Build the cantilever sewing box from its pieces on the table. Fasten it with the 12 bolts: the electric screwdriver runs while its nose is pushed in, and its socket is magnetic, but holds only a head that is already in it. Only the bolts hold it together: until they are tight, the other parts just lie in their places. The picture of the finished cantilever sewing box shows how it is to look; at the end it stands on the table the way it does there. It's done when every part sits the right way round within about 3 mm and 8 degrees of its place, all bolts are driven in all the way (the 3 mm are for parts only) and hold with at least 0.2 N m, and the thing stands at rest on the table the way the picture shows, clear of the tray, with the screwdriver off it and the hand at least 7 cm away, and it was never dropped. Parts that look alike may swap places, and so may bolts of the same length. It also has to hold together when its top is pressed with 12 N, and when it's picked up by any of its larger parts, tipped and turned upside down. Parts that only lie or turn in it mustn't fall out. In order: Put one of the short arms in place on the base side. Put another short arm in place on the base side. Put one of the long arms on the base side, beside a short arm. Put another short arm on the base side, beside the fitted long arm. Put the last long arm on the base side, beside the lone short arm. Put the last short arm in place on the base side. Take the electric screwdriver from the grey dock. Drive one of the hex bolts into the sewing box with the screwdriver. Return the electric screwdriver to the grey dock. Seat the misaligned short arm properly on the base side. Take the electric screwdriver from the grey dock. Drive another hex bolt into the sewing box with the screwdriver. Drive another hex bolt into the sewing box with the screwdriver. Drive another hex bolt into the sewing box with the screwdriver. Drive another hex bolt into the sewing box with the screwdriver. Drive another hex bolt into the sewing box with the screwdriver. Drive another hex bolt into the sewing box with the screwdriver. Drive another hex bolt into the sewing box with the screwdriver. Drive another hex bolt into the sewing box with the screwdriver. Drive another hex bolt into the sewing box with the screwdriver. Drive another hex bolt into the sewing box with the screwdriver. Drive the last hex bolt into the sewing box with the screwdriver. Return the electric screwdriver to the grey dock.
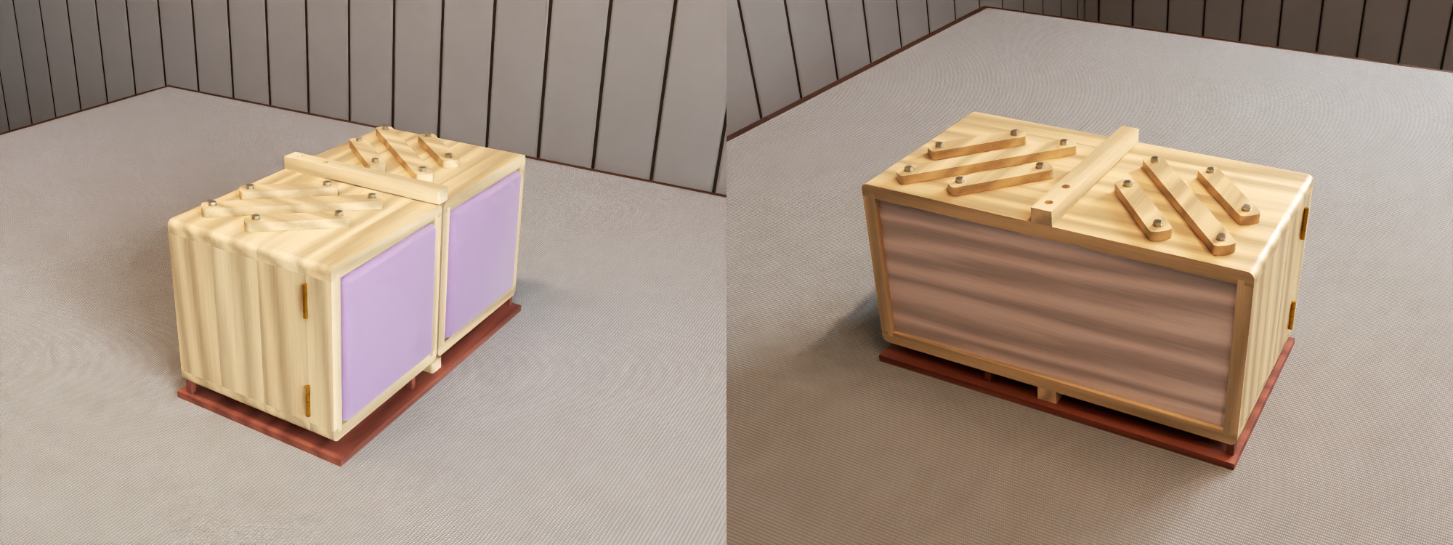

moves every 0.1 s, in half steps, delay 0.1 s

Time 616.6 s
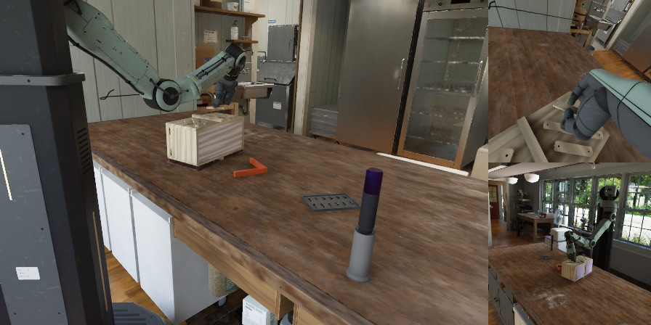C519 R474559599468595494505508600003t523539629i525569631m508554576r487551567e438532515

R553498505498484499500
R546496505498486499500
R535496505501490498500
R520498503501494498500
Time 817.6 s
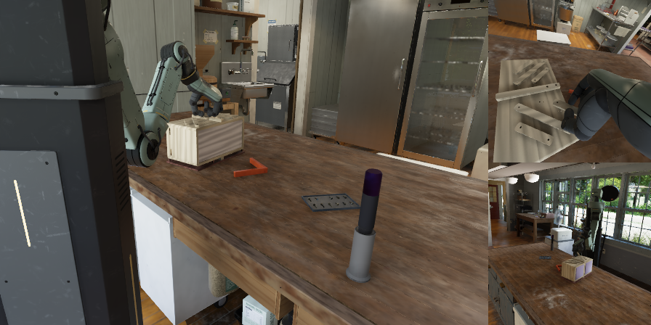C519 R467558548486595529597508522002t522540629i524569631m508553580r487550571e430564462

R493510531
R492514535
R492516535
R495516527
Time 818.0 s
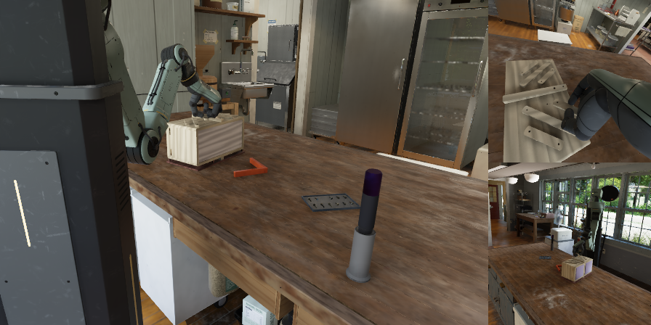C519 R466561555486595529597508522002t522540629i524569631m508553580r487550571e429563465

R496512518
R498508511
R500504504
hold
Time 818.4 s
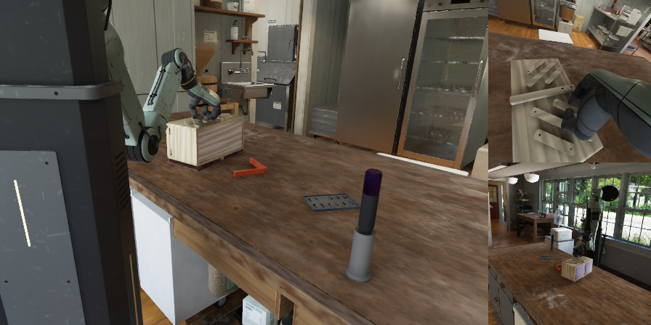C519 R465564559486595529597508522002t522540629i524569631m508553580r487550571e429562466

R500500500
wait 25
R498500499
hold
hold
